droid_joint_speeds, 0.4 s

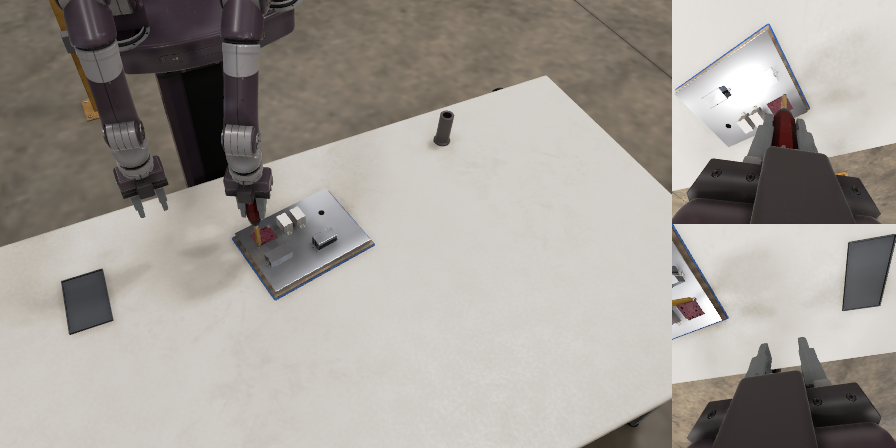R joints 11 34 34 101 2 11 -13, 392 -252 182, 0 1 -100, 0 -100 -1, 40. L joints -30 68 -1 81 0 32 1, 477 -48 161, 0 1 -100, -50 -87 -1, 30. Torso joints 844. Base. Camera 1300 -242 1193, -55 27 -79, 42 91 2

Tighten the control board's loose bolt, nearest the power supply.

[0.00, 0.00, 0.00, 0.00, 0.00, 0.00, 0.00, 0.57, -0.01, 0.02, 0.00, -0.02, 0.00, -0.01, 0.01, 0.78, 0.000, 0.000, 0.000, 0.000]
